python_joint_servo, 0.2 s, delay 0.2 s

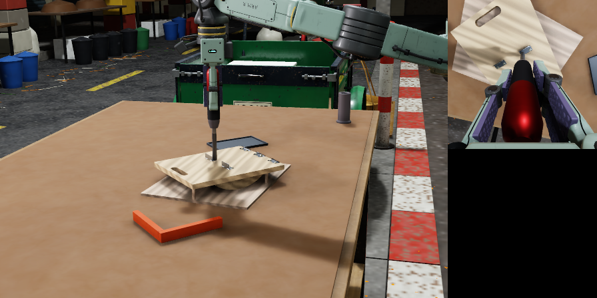R joints -53 104 83 74 79 101 -40, 803 154 188, 0 1 -100, 31 -95 -1, 29. Torso joints 610. Base. Camera 386 1511 483, 27 -92 -28, -96 -27 -2
arm.servo_j([-0.922, 1.815, 1.443, 1.284, 1.373, 1.758, -0.707])
arm.gripper.move(0.029)
torso.move(0.610)
base.move(0.000, 0.000, 0.000)

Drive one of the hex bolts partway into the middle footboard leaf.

arm.servo_j([-0.920, 1.823, 1.441, 1.281, 1.372, 1.763, -0.707])
arm.gripper.move(0.015)
